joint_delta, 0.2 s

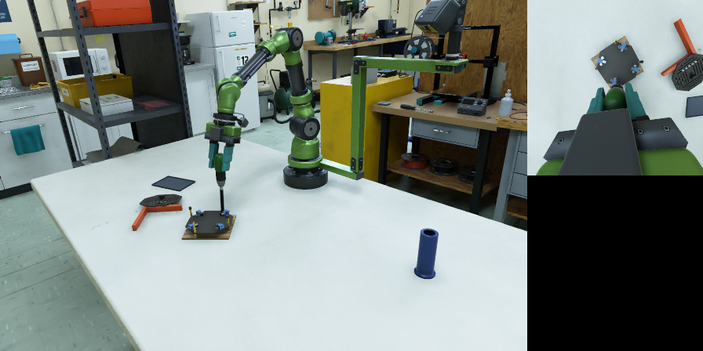R joints 13 6 22 112 -19 54 -29, 404 49 194, 28 3 -96, 41 -91 9, 36. Camera 946 965 590, -56 -73 -38, -77 63 -6

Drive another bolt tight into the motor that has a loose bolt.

R558507485492611513367464
